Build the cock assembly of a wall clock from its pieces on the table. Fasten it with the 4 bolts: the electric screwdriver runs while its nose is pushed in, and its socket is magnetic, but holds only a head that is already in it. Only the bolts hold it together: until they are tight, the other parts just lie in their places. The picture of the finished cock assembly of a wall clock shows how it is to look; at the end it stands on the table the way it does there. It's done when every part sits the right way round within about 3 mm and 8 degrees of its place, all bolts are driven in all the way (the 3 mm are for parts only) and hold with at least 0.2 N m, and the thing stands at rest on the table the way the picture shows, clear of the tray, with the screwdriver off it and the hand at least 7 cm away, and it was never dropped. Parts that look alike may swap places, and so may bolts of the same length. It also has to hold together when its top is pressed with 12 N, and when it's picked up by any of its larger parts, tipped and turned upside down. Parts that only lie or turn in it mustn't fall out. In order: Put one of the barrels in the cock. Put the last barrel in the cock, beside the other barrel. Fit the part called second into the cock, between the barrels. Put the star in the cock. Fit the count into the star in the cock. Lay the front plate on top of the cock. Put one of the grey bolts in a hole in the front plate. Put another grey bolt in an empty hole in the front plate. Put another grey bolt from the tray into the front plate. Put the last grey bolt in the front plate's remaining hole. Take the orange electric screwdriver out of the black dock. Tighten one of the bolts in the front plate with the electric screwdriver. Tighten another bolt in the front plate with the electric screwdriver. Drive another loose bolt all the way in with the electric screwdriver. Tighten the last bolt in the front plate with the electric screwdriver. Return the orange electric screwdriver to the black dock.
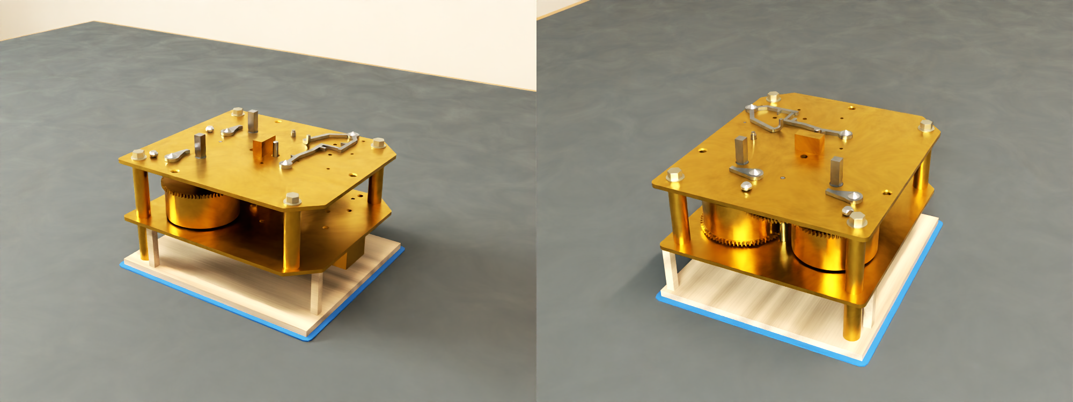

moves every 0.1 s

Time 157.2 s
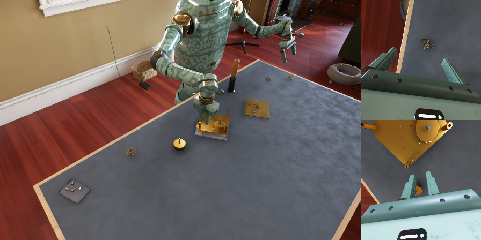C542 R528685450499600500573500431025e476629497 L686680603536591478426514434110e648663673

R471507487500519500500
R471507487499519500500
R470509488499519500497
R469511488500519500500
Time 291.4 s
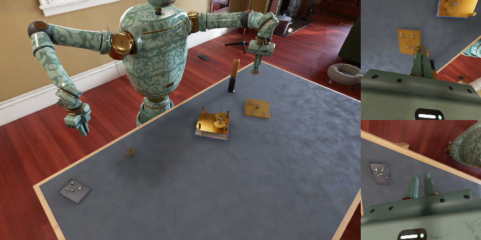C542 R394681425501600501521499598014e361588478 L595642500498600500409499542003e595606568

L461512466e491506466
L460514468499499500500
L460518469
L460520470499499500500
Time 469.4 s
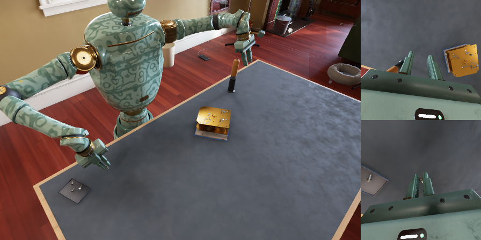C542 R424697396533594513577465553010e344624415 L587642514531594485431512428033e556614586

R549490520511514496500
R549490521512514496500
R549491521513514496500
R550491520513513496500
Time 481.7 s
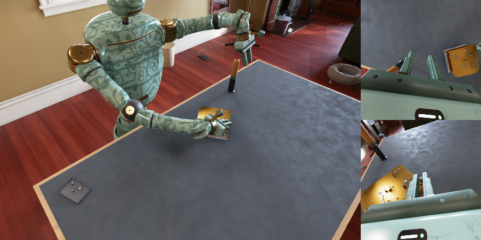C542 R560686452574537556561498421010e450655436 L587642514531594485431512428033e556613587

R497503503
R498505502
R498505501
R499503501
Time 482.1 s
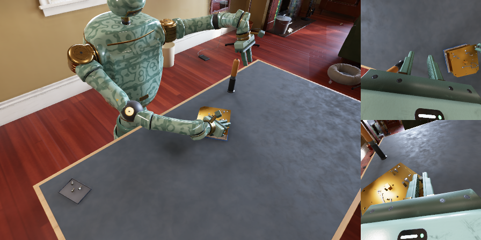C542 R559688452574537556561498421010e449656437 L587642514531594485431512428033e556613587

hold
R500500501
hold
R501500500
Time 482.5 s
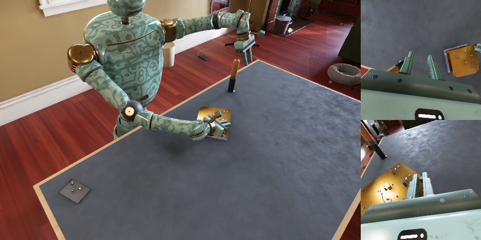C542 R559689453574537556561498421010e449656437 L587642514531594485431512428033e556613587

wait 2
R500500500
R500501500
R499502500
hold
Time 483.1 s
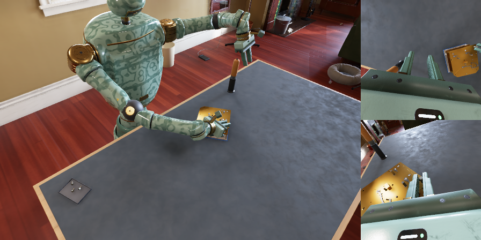C542 R559689453574537556561498421010e450656437 L587642515531594485431512428033e556613587

R500502500
R500503500
R499503500
hold
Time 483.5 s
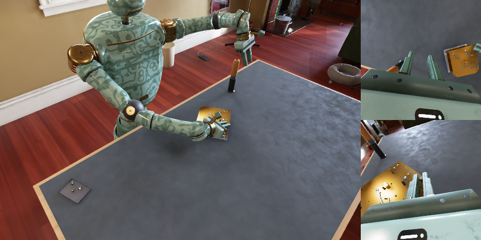C542 R559690453574537556561498421010e450656438 L587642515531594485431512428033e556613587

hold
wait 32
R500500500500500500514
R500500500500500500507
hold
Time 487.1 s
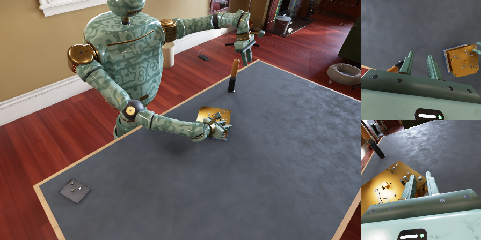C542 R559691452574537556561498421021e450656438 L587642514531594485431512428033e556613587

R499499500
hold
hold
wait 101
R500496500
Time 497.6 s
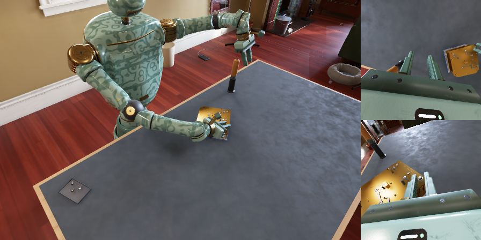C542 R559690452574537556561498421017e450656438 L587642514531594485431512428033e556613587

R499485499
R497476498499500499500
R494473497496498498500
R490478496492495497500e490495479
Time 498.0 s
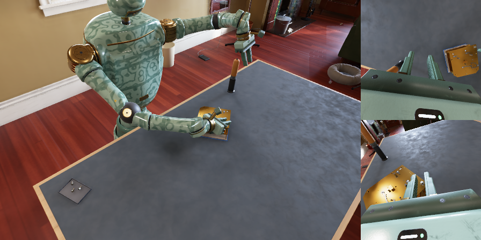C542 R558683452574538555561495421017e447656433 L587642514531594485431512428033e556613587

R483486494483490494500
R475494492476485491500
R472497490473483489500
R472498490472482489500
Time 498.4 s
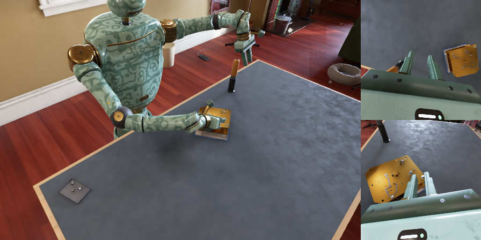C542 R549679449569547555572465440017e440655424 L587642514531594485431511428033e556614587

R473499489473482489500
R473499489473481489500
R474501488474480490500
R474502488474478490500
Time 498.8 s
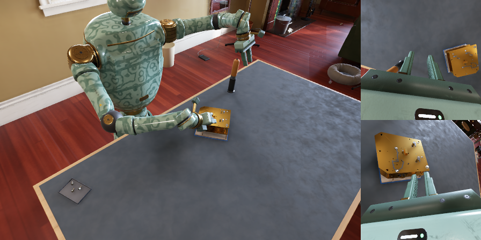C542 R537680444563558552575437480017e432654417 L587642514531594485431512428033e556614587

R474502487475477490500
R474502487475477491500
R475503488476476491500
R475505488477475492500
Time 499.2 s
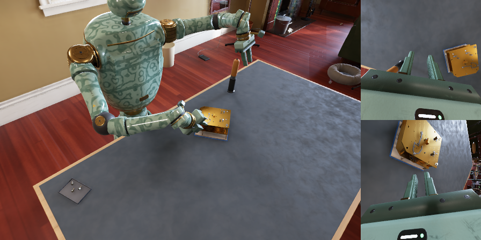C542 R526682438554568548564429529017e426652412 L587642514531594485431512428033e556614587

R474505488478475492500
R474505488478474492500
R473506489479473493500
R473508489480472494500
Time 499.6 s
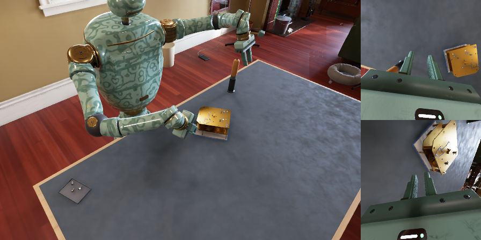C542 R515684432546578544537439570017e420651409 L587642514531594485431512428033e556614587

R473509489481472494500
R473510489482471495500
R473510488482470495500
R473511487483470495500
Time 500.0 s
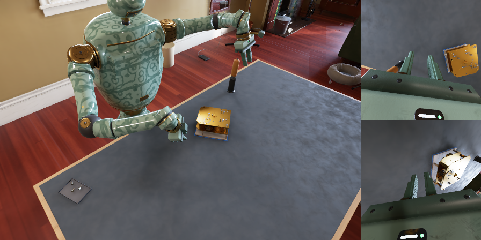C542 R504688427535585538498460592017e414650407 L587642514531594485431512428033e556614587

R473512486485470496500
R473512486485470497500
R474512487486469498500
R474512489487468498500
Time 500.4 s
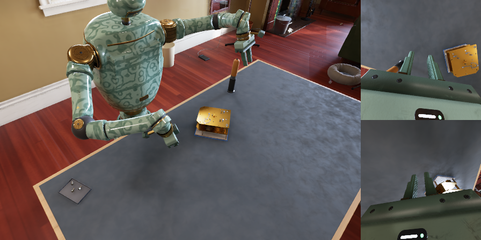C542 R493693420524592532455481587017e409651406 L587642514531594485431512428033e556614587

R474513489488468498500
R474514489488468499500
R474515488489468500500
R474517488491467500500
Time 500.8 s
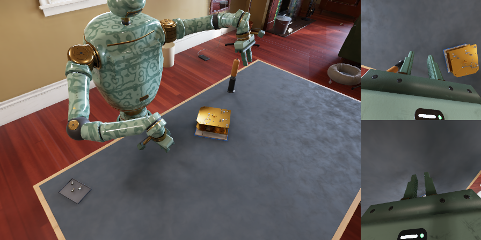C542 R483699415512596525419495559017e404652405 L587642514531594485431512428033e556614587

R473518489491467500500
R475516489492469500500
R479514491493473501500
R485511494495481501500e493507503
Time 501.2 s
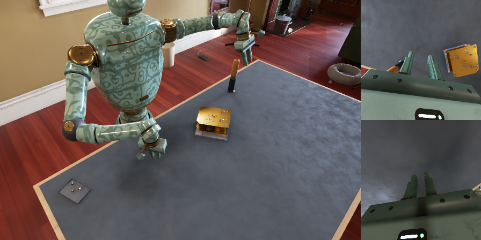C542 R473706411502598517402499518017e398654406 L587642514531594485431512428033e556614587

R492506498497490501500
hold
hold
hold
